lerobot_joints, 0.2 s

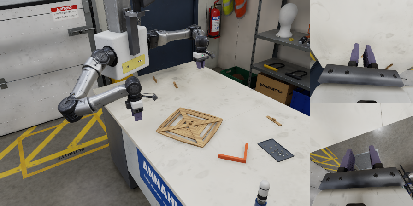R joints 46 63 -41 125 -101 107 172, 412 -330 179, 0 0 -100, 87 -50 0, 40. L joints 76 74 -73 130 90 -95 35, 381 339 209, 0 0 -100, -34 -94 0, 16. Torso joints 276. Base. Camera 1224 -1084 896, -58 64 -51, 76 64 -6
{"right_j1.pos": 46.2, "right_j2.pos": 62.5, "right_j3.pos": -40.6, "right_j4.pos": 124.7, "right_j5.pos": -100.9, "right_j6.pos": 107.5, "right_j7.pos": 172.3, "right_grip.pos": 43, "left_j1.pos": 76.2, "left_j2.pos": 74.3, "left_j3.pos": -72.8, "left_j4.pos": 129.7, "left_j5.pos": 89.8, "left_j6.pos": -95.4, "left_j7.pos": 34.9, "left_grip.pos": 17, "t1.pos": 275.8, "forward.pos": 0.0, "left.pos": 0.0, "turn_left.pos": 0.0}

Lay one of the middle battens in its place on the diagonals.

{"right_j1.pos": 46.2, "right_j2.pos": 62.7, "right_j3.pos": -40.6, "right_j4.pos": 124.7, "right_j5.pos": -100.9, "right_j6.pos": 107.4, "right_j7.pos": 172.2, "right_grip.pos": 43, "left_j1.pos": 76.2, "left_j2.pos": 74.2, "left_j3.pos": -72.8, "left_j4.pos": 129.8, "left_j5.pos": 89.8, "left_j6.pos": -95.4, "left_j7.pos": 35.1, "left_grip.pos": 17, "t1.pos": 275.8, "forward.pos": -3.9, "left.pos": -10.5, "turn_left.pos": 3.5}
